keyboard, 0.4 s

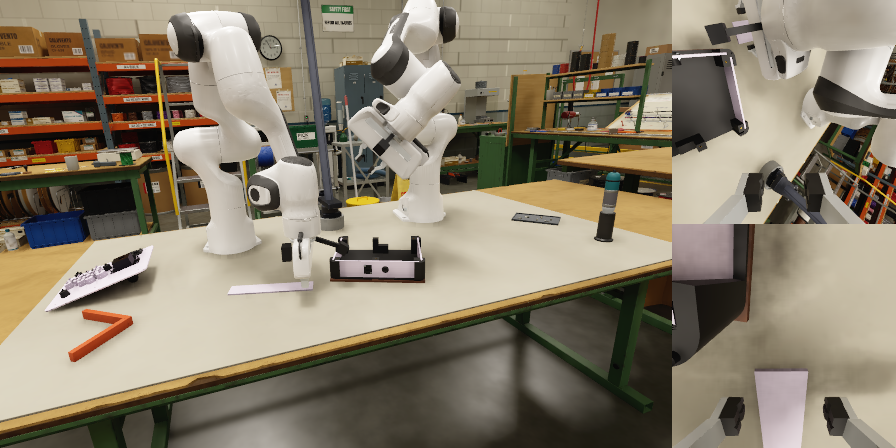R -94 380 840, 0 100 0, 2 0 -100, 59. L 70 127 941, -69 71 14, -69 -71 14, 30. Camera 1172, -2 29 96, 100 5 0

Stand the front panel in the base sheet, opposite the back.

R> f12 z5
